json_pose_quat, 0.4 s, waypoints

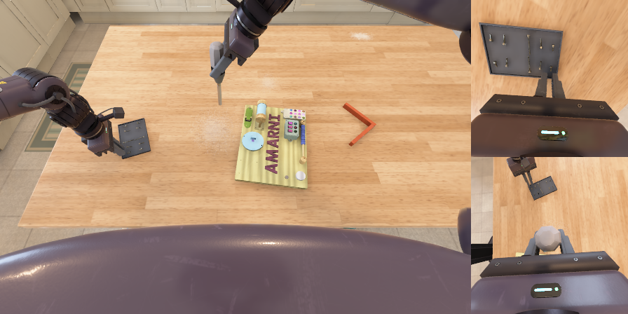R 565 50 274, 0 58 -82, 100 0 0, 34. L 466 381 30, 4 -11 -99, -94 -33 0, 9. Base. Head 0 62. Camera 121 2 637, 46 0 -89, 0 -100 0
{"right": {"position": [0.565, 0.050, 0.274], "rotation": [0.214, -0.674, -0.675, -0.213], "gripper": 0.034}, "left": {"position": [0.466, 0.381, 0.030], "rotation": [0.034, 0.815, -0.576, 0.046], "gripper": 0.009}, "base": [0.000, 0.000, 0.000], "head": [-0.001, 1.082]}

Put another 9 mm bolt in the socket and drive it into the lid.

{"right": {"position": [0.565, 0.050, 0.275], "gripper": 0.000}, "left": {"position": [0.469, 0.380, 0.022], "rotation": [0.078, 0.812, -0.569, 0.110], "gripper": 0.010}, "head": [0.000, 1.080]}
